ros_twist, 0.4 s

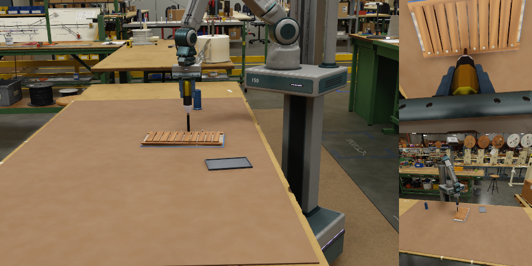R 485 -179 173, 0 0 -100, 58 -81 0, 33. Base. Camera 1824 1027 547, -73 -62 -28, -65 76 -2

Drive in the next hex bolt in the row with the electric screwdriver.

twist: {linear: {x: -0.002, y: 0.000, z: -0.003}, angular: {x: 0.00, y: 0.00, z: 0.00}}
gripper: {position: 0.023}
cmd_vel: {linear: {x: 0.000, y: 0.000}, angular: {z: 0.000}}
